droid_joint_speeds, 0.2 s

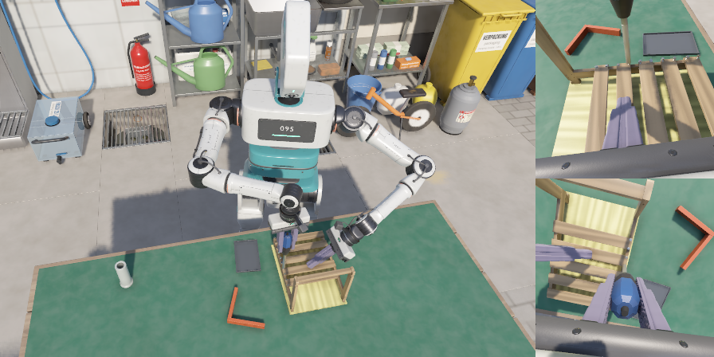R joints 87 9 -88 87 -94 90 58, 445 23 200, 2 1 -100, 34 -94 0, 34. L joints 46 61 -79 108 -87 31 -43, 427 126 72, 23 -68 -69, -94 -33 1, 0. Torso joints 407. Base. Camera 1306 -53 1395, -71 0 -71, -5 100 4

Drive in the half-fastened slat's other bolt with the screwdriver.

[-0.03, 0.00, -0.02, -0.01, -0.03, -0.03, -0.01, 1.00, 0.00, 0.00, 0.00, 0.00, 0.00, 0.00, 0.00, 1.00, 0.000, 0.000, 0.000, 0.00]
